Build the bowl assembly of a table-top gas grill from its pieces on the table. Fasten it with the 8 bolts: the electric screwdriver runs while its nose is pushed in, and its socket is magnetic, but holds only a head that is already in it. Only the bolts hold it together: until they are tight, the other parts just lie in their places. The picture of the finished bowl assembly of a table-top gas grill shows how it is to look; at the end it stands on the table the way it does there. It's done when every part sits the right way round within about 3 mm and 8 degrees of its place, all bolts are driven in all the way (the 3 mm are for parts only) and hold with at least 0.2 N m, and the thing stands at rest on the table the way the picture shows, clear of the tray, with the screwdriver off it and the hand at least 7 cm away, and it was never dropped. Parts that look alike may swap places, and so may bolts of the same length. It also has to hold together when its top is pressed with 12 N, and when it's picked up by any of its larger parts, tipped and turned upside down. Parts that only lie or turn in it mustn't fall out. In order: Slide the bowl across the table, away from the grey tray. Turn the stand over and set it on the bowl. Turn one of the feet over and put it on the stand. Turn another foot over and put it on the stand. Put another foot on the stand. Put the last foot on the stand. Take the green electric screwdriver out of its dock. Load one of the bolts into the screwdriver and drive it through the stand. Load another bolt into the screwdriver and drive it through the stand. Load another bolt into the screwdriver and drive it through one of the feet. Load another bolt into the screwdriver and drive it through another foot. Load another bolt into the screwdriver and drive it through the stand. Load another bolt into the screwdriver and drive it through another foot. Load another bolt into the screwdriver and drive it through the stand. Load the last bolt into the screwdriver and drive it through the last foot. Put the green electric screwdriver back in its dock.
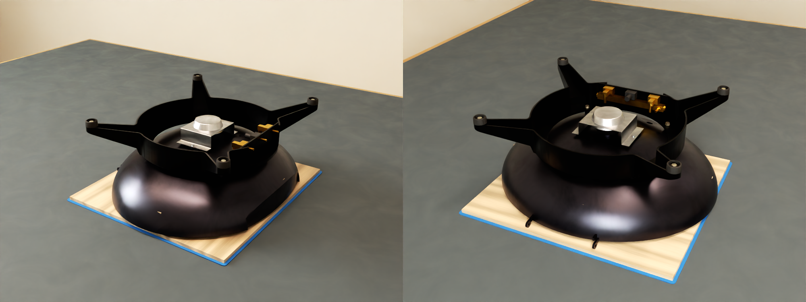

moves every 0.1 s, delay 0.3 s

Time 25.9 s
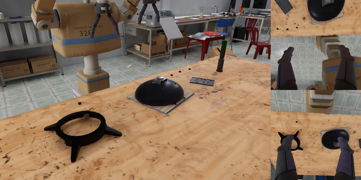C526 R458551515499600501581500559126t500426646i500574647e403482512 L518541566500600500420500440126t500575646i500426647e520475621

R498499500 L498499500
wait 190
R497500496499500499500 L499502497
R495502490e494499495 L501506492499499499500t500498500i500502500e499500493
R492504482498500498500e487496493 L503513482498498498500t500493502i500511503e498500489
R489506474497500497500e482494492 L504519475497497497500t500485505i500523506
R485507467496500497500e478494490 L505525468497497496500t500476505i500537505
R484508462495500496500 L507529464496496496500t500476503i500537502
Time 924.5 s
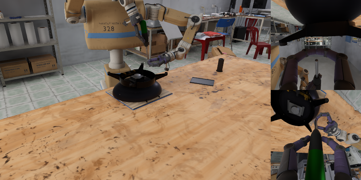C526 R511564539542590490549487586027t500478646i500521646e426494543 L517602541411518457544501410000t500507630i500495630e598551611

R499503502 L499498501
R499503501
R499502501
R499502501
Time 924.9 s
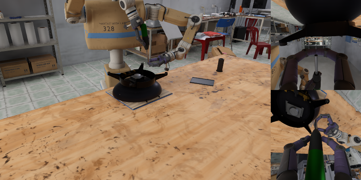C526 R511568539542590490549487586027t500478646i500521646e427496542 L517602541411518457544501410000t500507630i500495630e598551611

R499501501
R499500501
hold
hold
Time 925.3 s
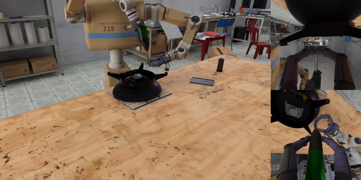C526 R512570539542590490549487586027t500478646i500521646e428497541 L517602541412518457544501410000t500507630i500495630e598551611

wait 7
R498499501500497500500
R498499501498490499500
R498499500497483499500
R498499499497480499500
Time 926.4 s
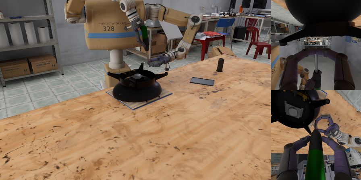C526 R512570539542590490549487586027t500478646i500521646e428497541 L517602541411517457544501410000t500507630i500495631e598551611

R498499499497480499500
R499499499497480498500
R499499499497481498500
R499499500496480499500
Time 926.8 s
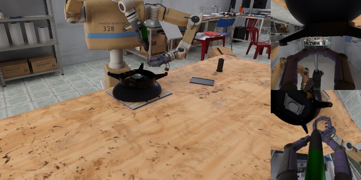C526 R512570539545589497527490596027t500478646i500521646e425498539 L517602541411517457544501410000t500507630i500495631e598551611

R500498501496480499500
R500498501497480498500e502499501
R499499501497481498500
R497499500496480498500 Li500506496
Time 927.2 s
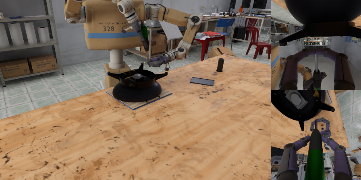C526 R512570539546589506499494600027t500478646i500521646e423499538 L517602541411517457544501410000t500507630i500495631e598551611

R497499500496480499500 Li500505497
R498499499497481499500
R499499500497480499500
R499499500497480499500
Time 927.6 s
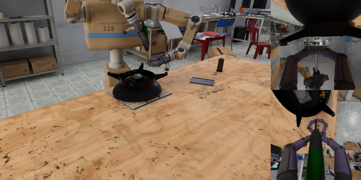C526 R512570539545588514471499596027t500478646i500521646e423499538 L517602541411517457544501410000t500507630i500495631e598551611

R499499500497483499500
R499499500498491499500
R499499501
hold
